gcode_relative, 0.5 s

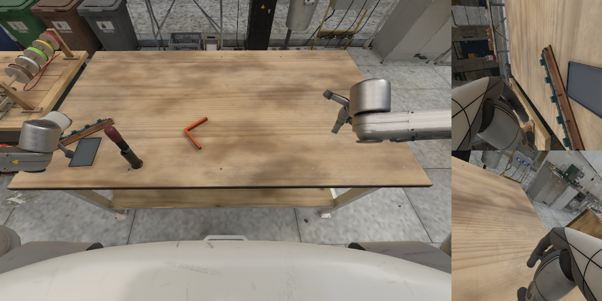R 541 -401 192, 0 0 -100, 71 -70 0, 21, tips 15 25 122, 17 77 123, 7 47 80, -11 44 71. L 544 655 148, 7 82 -57, -98 15 9, 7, tips 17 -32 121, 19 -65 122, 7 -47 78, -11 -44 70. Base. Head 0 58. Camera 123 0 695, 53 0 -85, 0 -100 0

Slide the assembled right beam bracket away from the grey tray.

T1 G91 G1 X0.0 Y0.0 Z0.0 A0.0 B0.0 C0.0 S20.7
T2 G91 G1 X41.7 Y26.1 Z-22.4 A-28.3 B2.0 C22.1 S10.7
T2 M100 (thumb) 0.0 5.8 1.9
T2 M100 (index) -1.4 -8.9 3.3
T2 M100 (middle) 0.0 0.0 4.7
T2 M100 (ring) 0.0 0.0 3.6
